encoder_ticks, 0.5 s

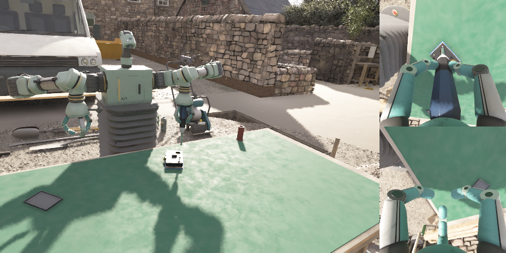R joints 98 63 -83 113 -126 127 -121, 428 -335 201, 0 0 -100, 61 -79 0, 36, tips 0 -26 133, 22 13 133, -22 13 133. L joints 112 39 -100 113 -107 105 88, 441 168 213, 1 0 -100, 66 76 1, 25, tips 0 21 144, 18 -8 143, -18 -12 144. Torso joints 282. Base. Camera 1522 -455 650, -80 49 -35, 50 86 7
3166,2763,1106,3335,613,3496,668,36,0,-26,133,22,13,133,-22,13,133,3324,2495,911,3339,834,3246,3050,25,0,21,144,18,-8,143,-18,-12,144,282,0,0,2048

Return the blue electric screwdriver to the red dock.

3166,2763,1106,3336,614,3496,668,36,0,-26,133,22,13,133,-22,13,133,3424,2502,918,3280,883,3338,2952,10,0,-4,129,-15,9,118,14,9,119,282,0,0,2048
